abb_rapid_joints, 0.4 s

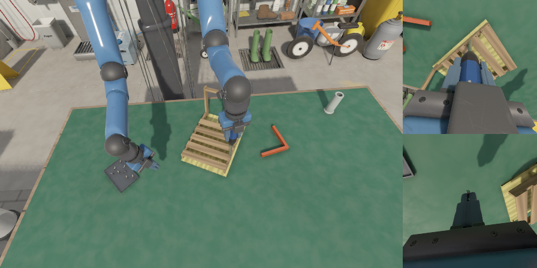R joints 7 26 62 19 -91 -36, 581 -203 66, -1 33 -94, -48 82 30, 2. L joints -11 41 64 0 -106 7, 644 110 211, -2 1 -100, -6 -100 -1, 34. Torso joints 732. Base. Camera 1006 -95 802, -56 14 -81, 33 94 -6
T_ROB_R: MoveAbsJ [6.8,25.8,62.0,18.9,-90.6,-36.2], vmax, fine, tool0;
T_ROB_R: g_MoveTo 2.2;
T_ROB_L: MoveAbsJ [-10.7,40.7,64.5,0.0,-106.3,7.0], vmax, fine, tool0;
T_ROB_L: g_MoveTo 33.8;
Set_torso [732.4];
Set_base [0.0,0.0,0.0];

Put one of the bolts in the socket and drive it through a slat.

T_ROB_R: MoveAbsJ [5.1,26.2,60.5,24.4,-89.4,-6.5], vmax, fine, tool0;
T_ROB_R: g_MoveTo 4.6;
T_ROB_L: MoveAbsJ [-10.6,40.5,64.0,0.2,-105.6,7.0], vmax, fine, tool0;
T_ROB_L: g_MoveTo 24.0;
Set_base [-0.1,-0.1,0.0];
